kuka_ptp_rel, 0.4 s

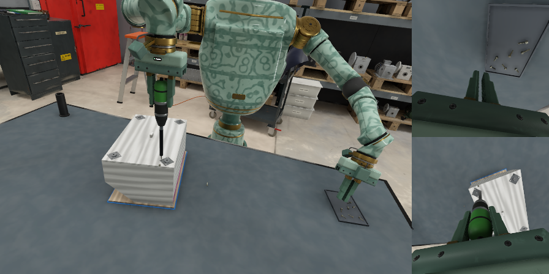R joints 100 32 -88 63 132 -118 79, 590 -258 350, 0 0 -100, -14 -99 0, 35. L joints 48 44 -54 68 89 -67 15, 565 335 70, 30 -25 -92, 29 94 -16, 8. Torso joints 382. Base. Camera 1129 -148 574, -86 2 -51, -4 99 10

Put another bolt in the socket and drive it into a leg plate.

R: PTP_REL {A1 0.01, A2 0.02, A3 -0.01, A4 0.05, A5 0.01, A6 0.00, A7 0.03}
R: GRIP(24.9)
L: PTP_REL {A1 -0.61, A2 -2.73, A3 -1.44, A4 -5.82, A5 -6.25, A6 4.20, A7 -11.69}
L: GRIP(8.8)
